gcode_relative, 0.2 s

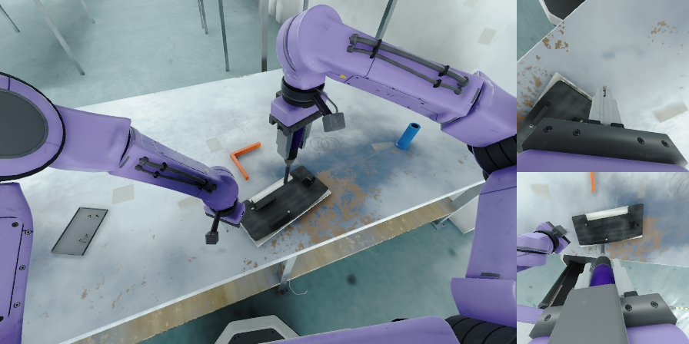R 458 -127 310, 2 1 -100, 50 -87 0, 37. L 423 32 43, 4 -2 -100, 50 87 0, 2. Base. Camera 126 -11 658, 61 -8 -79, -14 -99 0

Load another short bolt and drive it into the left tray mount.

T1 G91 G1 X0.0 Y0.0 Z0.0 A0.0 B0.0 C0.0 S0.7
T2 G91 G1 X-2.1 Y2.5 Z9.4 A-3.5 B6.3 C5.9 S5.3
